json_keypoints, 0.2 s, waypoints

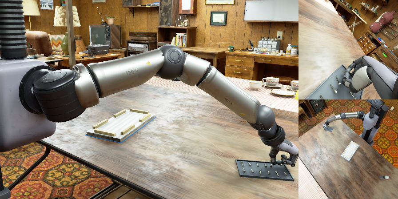R 560 -541 11, 16 12 -98, 63 -78 0, 0, tips 14 33 90, 16 45 92, 5 37 59, -8 34 53. Base. Camera -302 -706 438, 76 59 -27, 62 -79 1
{"arm": {"points": [541.2, -555.6, 128.7, 553.8, -532.9, 11.2, 566.4, -548.4, 11.2], "thumb": [14.3, 33.4, 90.1], "index": [15.8, 44.7, 91.6], "middle": [5.5, 36.8, 59.4], "ring": [-8.1, 33.8, 52.7]}, "base": [0.0, 0.0, 0.000]}

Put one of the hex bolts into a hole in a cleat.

{"arm": {"points": [554.1, -525.1, 140.7, 550.7, -510.2, 21.2, 568.3, -521.1, 21.1], "thumb": [14.4, 34.9, 89.4], "index": [15.9, 44.3, 91.5], "middle": [5.4, 36.7, 60.2], "ring": [-8.1, 33.8, 52.6]}, "base": [0.0, 0.1, 0.000]}
